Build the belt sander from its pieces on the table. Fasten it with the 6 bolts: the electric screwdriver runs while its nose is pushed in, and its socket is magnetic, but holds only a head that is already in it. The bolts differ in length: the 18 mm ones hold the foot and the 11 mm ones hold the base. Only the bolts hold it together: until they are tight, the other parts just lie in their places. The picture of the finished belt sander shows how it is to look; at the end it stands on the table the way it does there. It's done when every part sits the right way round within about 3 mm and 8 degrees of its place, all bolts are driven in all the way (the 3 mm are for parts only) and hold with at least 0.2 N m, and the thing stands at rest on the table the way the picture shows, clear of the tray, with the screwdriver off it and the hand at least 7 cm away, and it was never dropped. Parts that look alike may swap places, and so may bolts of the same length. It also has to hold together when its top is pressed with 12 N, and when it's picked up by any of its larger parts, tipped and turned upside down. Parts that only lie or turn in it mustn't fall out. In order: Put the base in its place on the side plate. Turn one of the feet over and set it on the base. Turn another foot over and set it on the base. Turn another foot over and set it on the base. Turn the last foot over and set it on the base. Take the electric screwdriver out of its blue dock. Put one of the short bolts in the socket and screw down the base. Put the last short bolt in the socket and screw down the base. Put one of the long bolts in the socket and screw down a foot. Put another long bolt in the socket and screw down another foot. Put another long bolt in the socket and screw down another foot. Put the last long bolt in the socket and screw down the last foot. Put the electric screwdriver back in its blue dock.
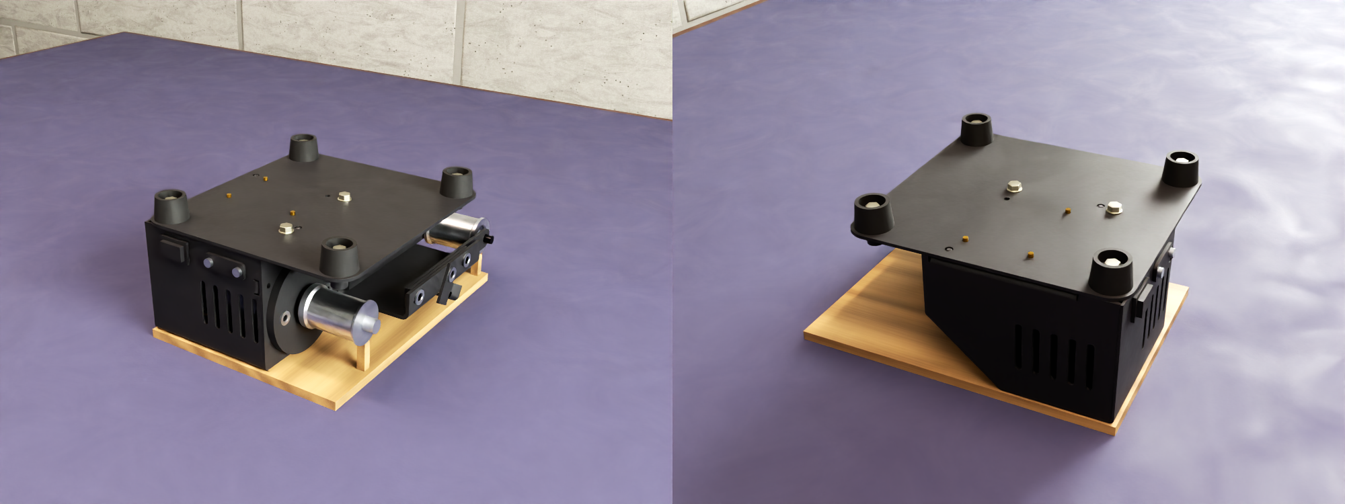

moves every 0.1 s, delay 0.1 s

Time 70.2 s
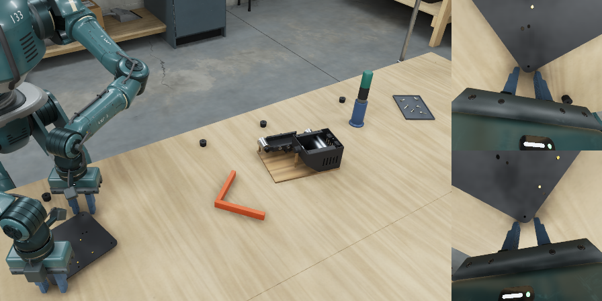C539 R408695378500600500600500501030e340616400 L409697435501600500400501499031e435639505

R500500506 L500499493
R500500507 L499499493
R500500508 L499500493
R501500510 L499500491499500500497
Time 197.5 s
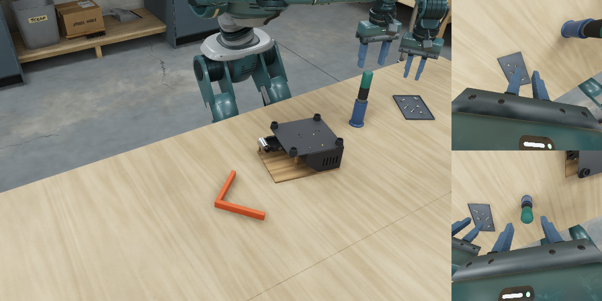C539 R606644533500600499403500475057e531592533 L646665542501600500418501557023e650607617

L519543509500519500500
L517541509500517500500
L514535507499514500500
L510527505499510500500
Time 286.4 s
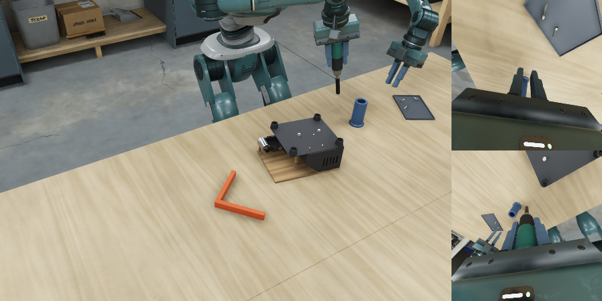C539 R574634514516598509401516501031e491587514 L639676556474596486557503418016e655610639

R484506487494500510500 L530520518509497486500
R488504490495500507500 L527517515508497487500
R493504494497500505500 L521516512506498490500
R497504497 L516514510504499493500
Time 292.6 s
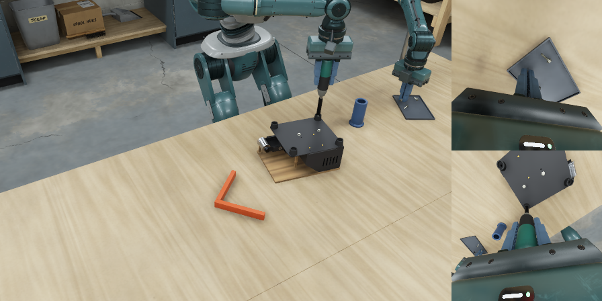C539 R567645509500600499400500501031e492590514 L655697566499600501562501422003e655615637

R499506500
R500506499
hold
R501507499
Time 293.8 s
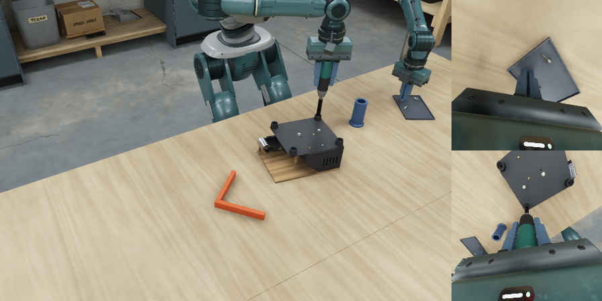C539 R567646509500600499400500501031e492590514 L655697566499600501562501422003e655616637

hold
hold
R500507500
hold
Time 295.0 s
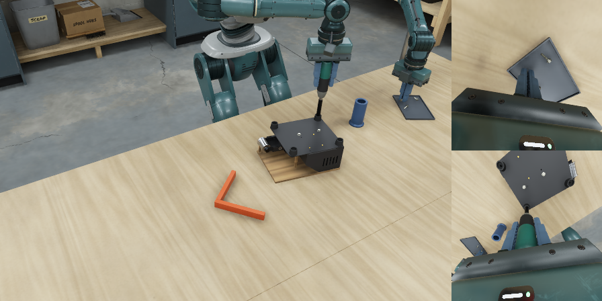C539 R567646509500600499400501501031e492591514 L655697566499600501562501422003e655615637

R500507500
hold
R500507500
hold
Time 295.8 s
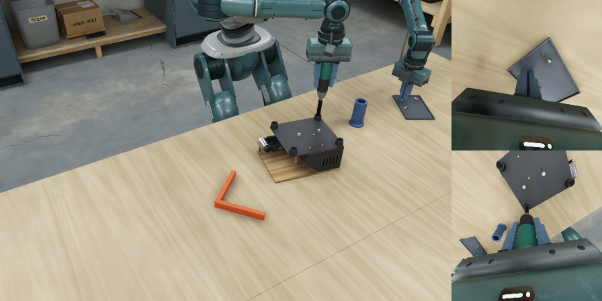C539 R567647509500600499400500501031e492591514 L655697566499600501562501422003e655615637

R500507500
hold
R500507500
hold
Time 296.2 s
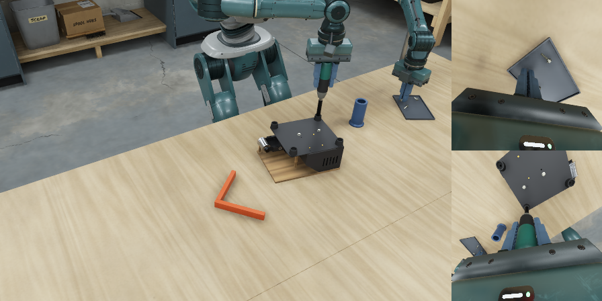C539 R567647509500600499400500501031e492591514 L655697566499600501562501422003e655615637

R500507500
hold
R500508500
hold
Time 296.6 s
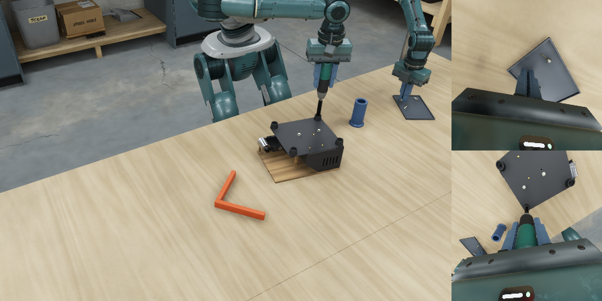C539 R567647509500600499400500501031e492591514 L655697566499600501562501422003e655615637

R500507500
hold
hold
R500507500
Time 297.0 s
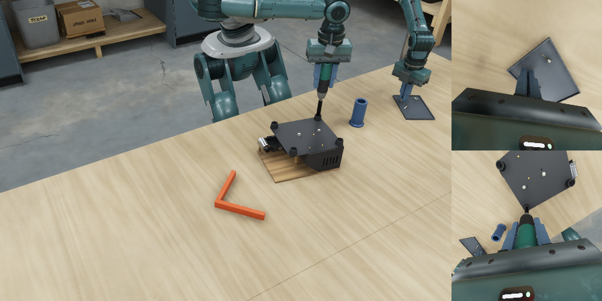C539 R567647509500600499400500499031e492591514 L655697566499600501562501422003e655616637

hold
R500508500
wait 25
R500506500 L500499500
R500504500 L500497500
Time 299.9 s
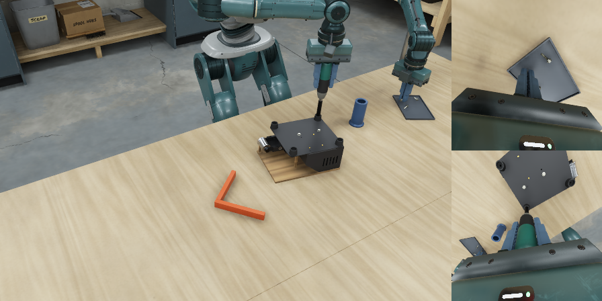C539 R567647509500600499400500501031e492591514 L655696566499600501562501422003e655615637

R500500501 L499494499
R500494501 L496491498499500502500
R501489501501500499500 L492486495498501504500
R502482503502500498500 L487482492496502506500
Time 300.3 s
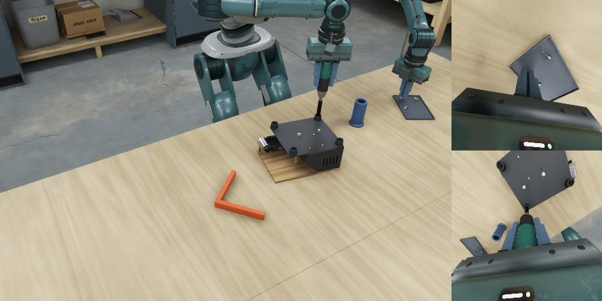C539 R567645509501600499400501501031e492590514 L653692565496600500562502421003e655614638

R505479506503500496500 L480480488494502509500
R509482508503500494500 L473481485493502511500
R513485512505500492500 L469481482492503513500
R516487516507500490500 L467481481492503514500
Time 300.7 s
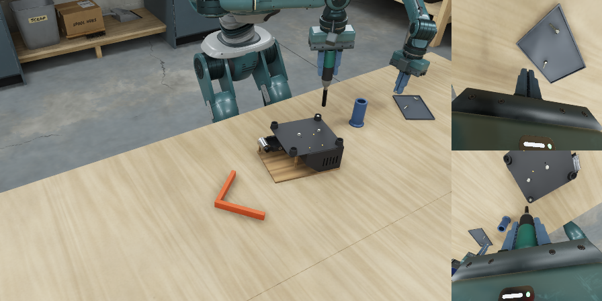C539 R571637512509599505400509501031e491589514 L642684559481598490558503419003e655614639

R517489518507500488500 L467480481491503514500
R518490518507500487500 L467480480491503514500e500500497
R519489518508500486500e495507498 L467480480490503514500
R519490517508500486500 L468480480490503513500
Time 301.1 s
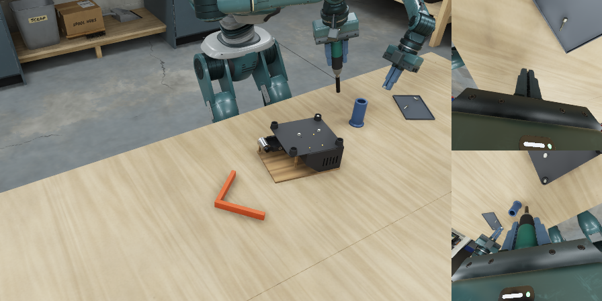C539 R579632520528595516404528503031e489592513 L628675550460589479554504416003e655614637

R519490517508500487500 L469480481490503513500
R518491517508500488500 L469481481491502513500
R517494516507500489500 L472483483492502512500
R515499514505500491500 L477485486493502510500
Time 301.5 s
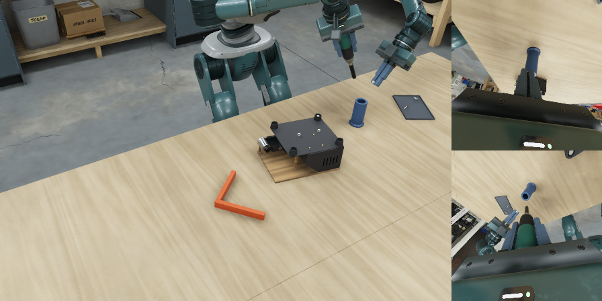C539 R586629527544586526411544507031e488596513 L614666542444577470550502413003e654617634

R513503510503500494500 L484489490494501507500
R510505507502500496500 L489493494496501505500
R507506505 L494497498
R504505503 L498499499499500501500
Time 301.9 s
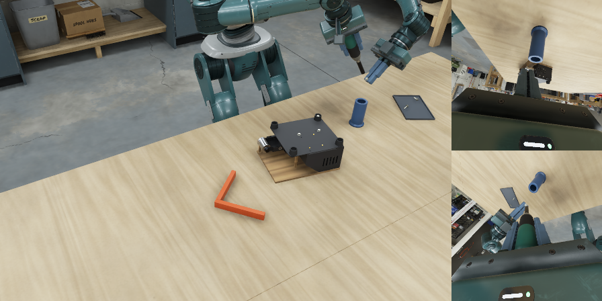C539 R591631530550582529414550509031e490599512 L609663539437570466548501412003e654619633

R503503501
R501501500
hold
hold
hold
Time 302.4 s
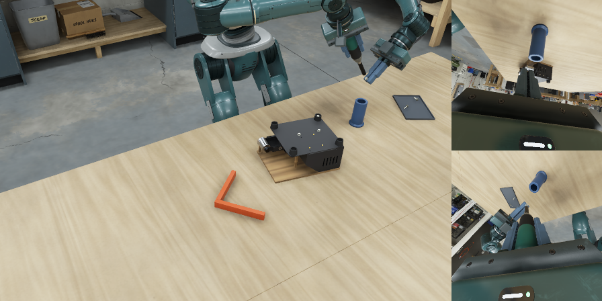C539 R592632531550582528414550509031e491599512 L609663539437570466548501412003e654619633

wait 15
R500500500
R501504500501500498500
R502509501502500497500
R502510501502500497500
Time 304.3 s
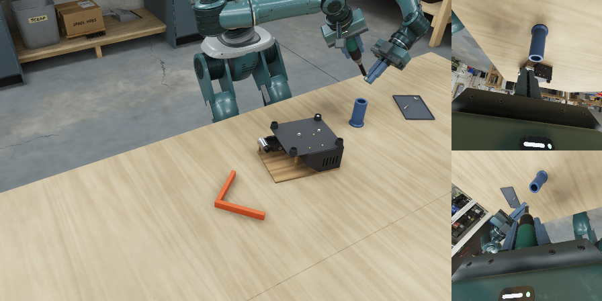C539 R592634531552580530415551509031e490601512 L609663539437570466548501412003e654619633

R503508501502500497500
R503505501
R502502501
R500502502
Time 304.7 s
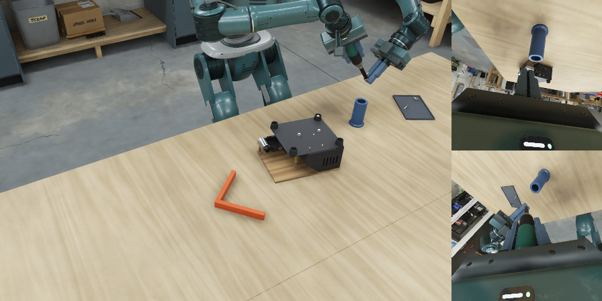C539 R593637531554578531416553510031e490604512 L609663539437570466548501412003e654619633

R499503502
R499503500
R500503498
R502501499
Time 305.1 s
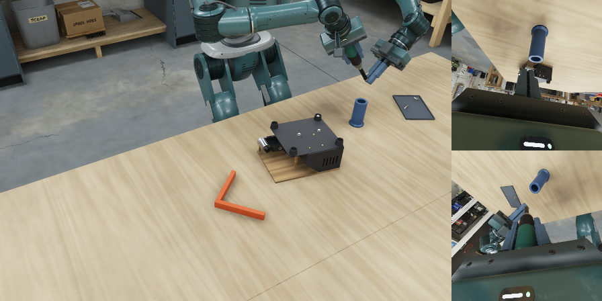C539 R593638531554578531416554510031e489604512 L609663539438570466548501413003e654619633

R503500501 L499498500
R503499503
R501500503500500499500
R500502502
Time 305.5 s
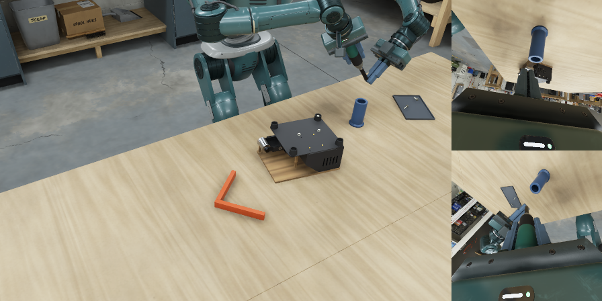C539 R594637531554579531416553510031e490604512 L609663540438570466548501413003e654619634

R500503501
R501503501
R502503502
R503503502
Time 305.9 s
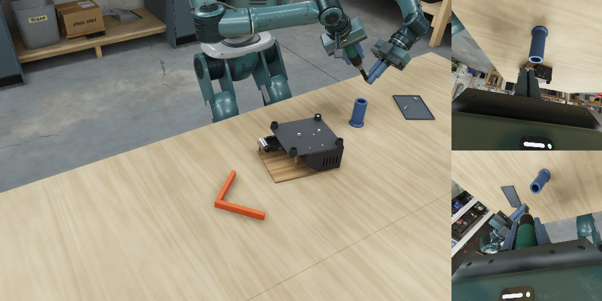C539 R594638531554578531416554510031e490605512 L609663540438571466548501413003e654619634

R503504502
R503505503
R504505503
hold
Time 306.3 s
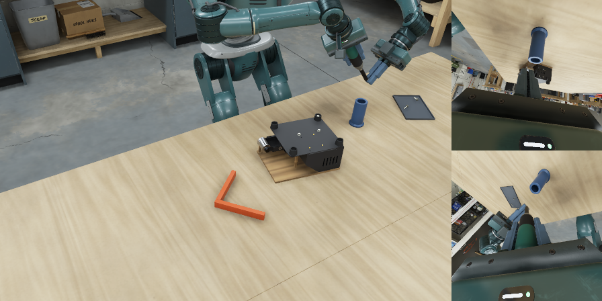C539 R594639532554578531416554510031e491605512 L610664540438571466549501413003e654619634

hold
hold
R501502501
R499499500
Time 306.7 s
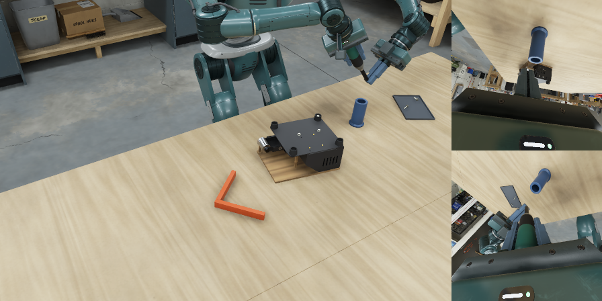C539 R595639532554578531416554510031e491605512 L610664540438571466549501413002e654619634

R497496499
hold
R499499500
hold
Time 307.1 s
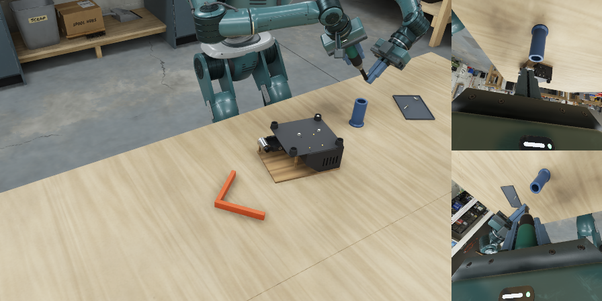C539 R594638532554578531417554510031e490605512 L609663539437570466548501412002e654619633

hold
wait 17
L500500500500500500515
L500500500500500500514
hold
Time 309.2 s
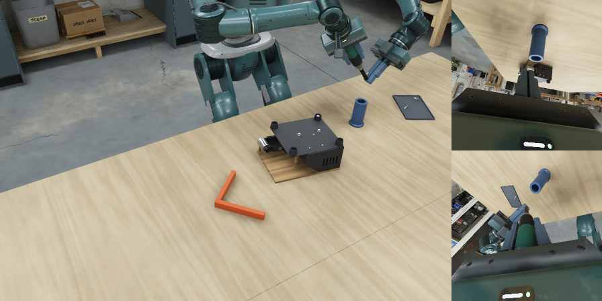C539 R594638532554578531416554510031e490605512 L609663539437570466548501412010e654619633

hold
R499498499
R499496499 L501499501
R497494498e497494500 L502497502499501499500
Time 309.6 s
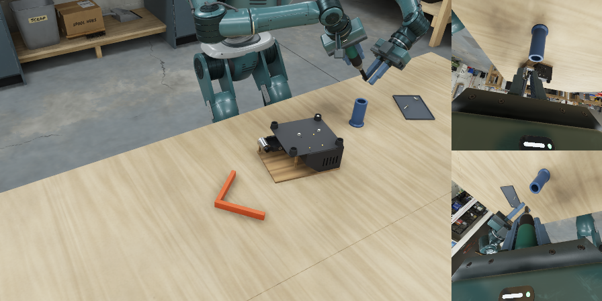C539 R593638531554578531416554510031e490604512 L609663539437570466548501412016e654619634

R495492496 L504497503498503498500e501497502
R492490493500500501500 L507498504496507496500
R490489486499501504500 L510499505492512492500
R490491479498502506500 L512502507489517489500
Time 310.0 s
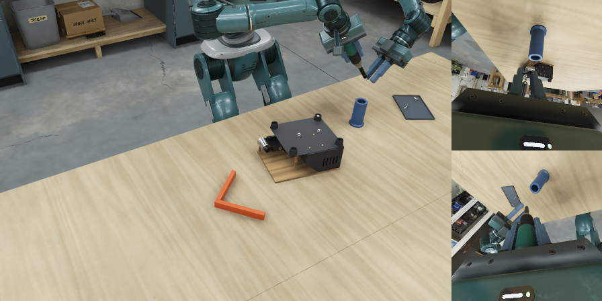C539 R591635529553579531416553510031e488601512 L611662541438571467541494409016e654618635

R491493473497503508500 L514504508486523487500
R490496468496504511500 L515506508484527485500
R490500463495505514500 L515507509483530484500
R490502460494505515500 L515507509482532484500
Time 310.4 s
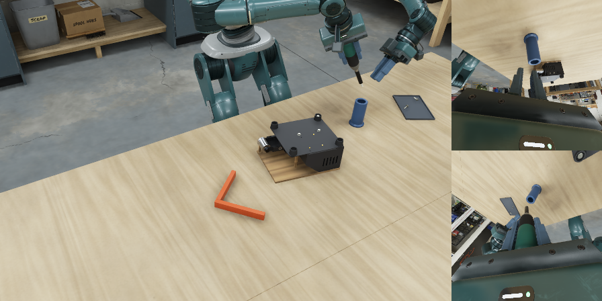C539 R587632516542587524409540512031e491596513 L617664544442577472504469405016e654618636

R491503458494506514500 L515507508482533484500
R491503458493506514500 L515507508483533485500e500498500
R490502458493506514500 L515507508484533486500
R489502459493506514500 L516507508485534486500
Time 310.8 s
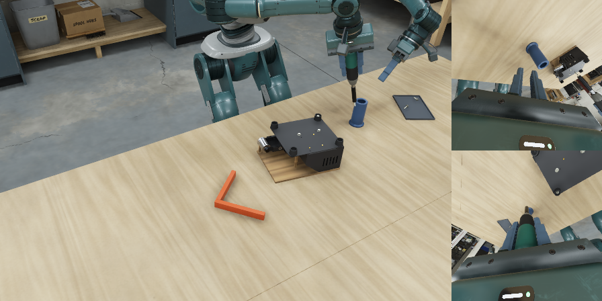C539 R583634498523596513404521517031e501591516 L624667548448583478452451428016e654618636

R490503461493506513500 L515508508485534487500
R492503465493505512500 L515507508485535488500
R494504473494504509500 L515507509486536488500
R495505481496503506500 L515507509487536488500
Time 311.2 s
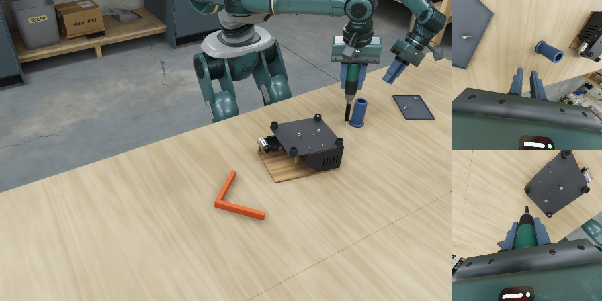C539 R579635483506600503403505524031e514590521 L631670552455588484416452474016e654620636

R496505488497502504500 L515506509488536489500e501497499
R498503495 L515506509488537490500
R500501498 L515506509489538491500
L515506509490538492500
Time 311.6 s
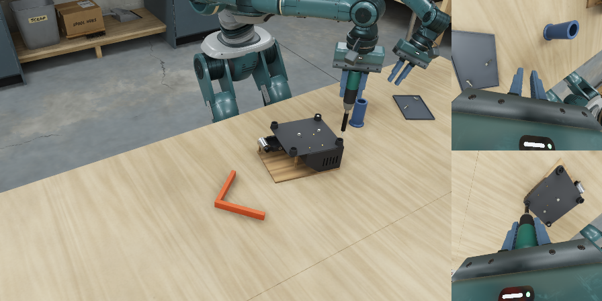C539 R578637479501600500404501526031e517591523 L638673556462592490411466531016e654619635

R500500500 L515507508490538493500
L515507508491538493500
L516507507492538493500e500497497
L515506507492539494500
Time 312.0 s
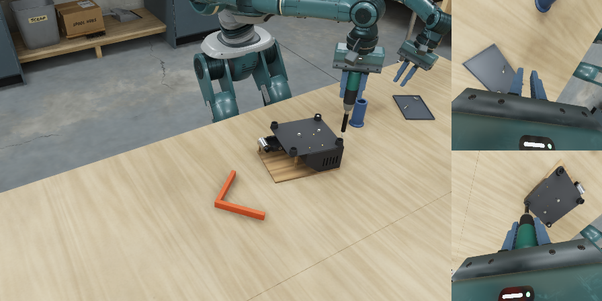C539 R578637478501600500404501526031e517591523 L645676559468595498441482578016e654619634

L515505508493539495500
L515506509494539496500
L516506509494539497500
L516506508495540497500
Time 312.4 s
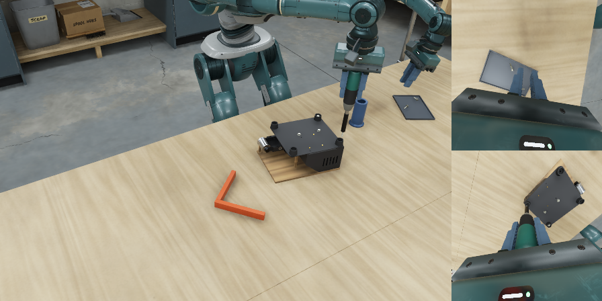C539 R578637478501600500404501526031e517591523 L652679563475597504493494600016e653619633

L516507508496540498500e500497496
L516507508497540498500
L516506508497540499500
L516507509498539500500
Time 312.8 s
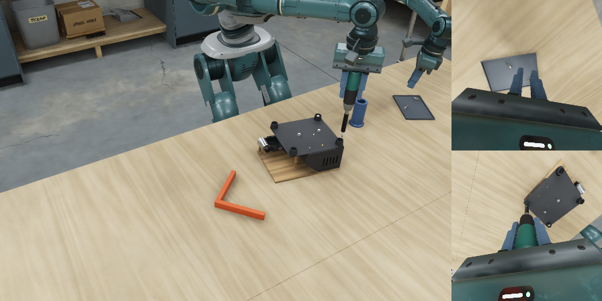C539 R578637478501600500404501526031e517592523 L659681566483598512551499586016e653619632

L515508508499536501500
L512508506500532501500
L510508505500526500500
L507508504500519500500
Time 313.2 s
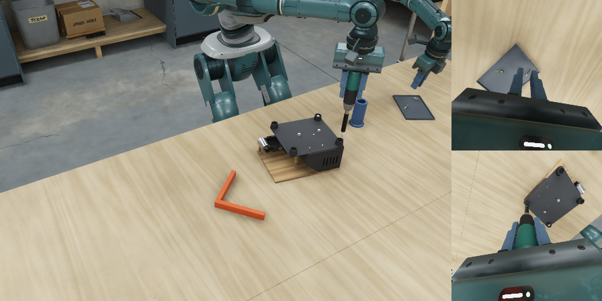C539 R578637478501600500404501526031e517592523 L665685569489598518587500550016e653620631

L504506502500511500500
L502504500500506500500e500498498
L501502500
hold
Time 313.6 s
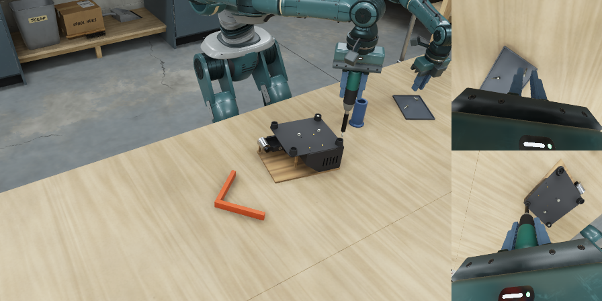C539 R578637478501600500404501526031e517592523 L667687569492598520593500536016e653619630

hold
hold
hold
hold
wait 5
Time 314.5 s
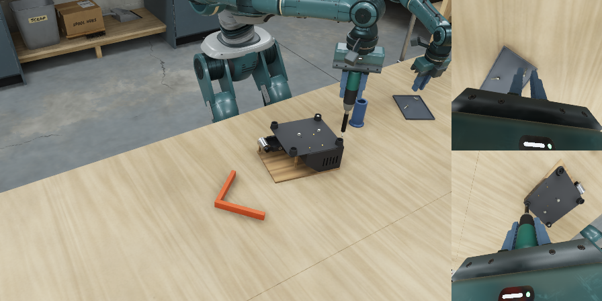C539 R578637478501600500404501526031e517592523 L667687569492598520593500536016e653619631

hold
hold
hold
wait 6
L500500500500500500497
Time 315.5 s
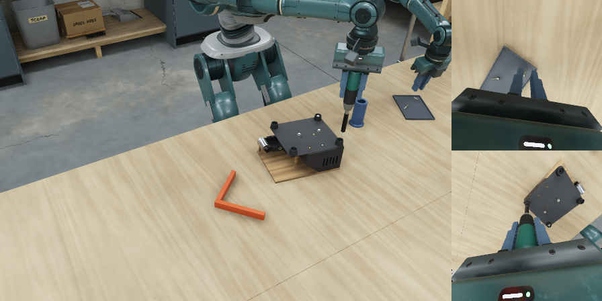C539 R578637478501600500404501526031e517592523 L667687569492598520593500536016e653619631

R499500501500500501500 L500502501500500500507
R499502501 L500505501500500500496
R499505502 L500509501499500501500
R498508502 L500512500
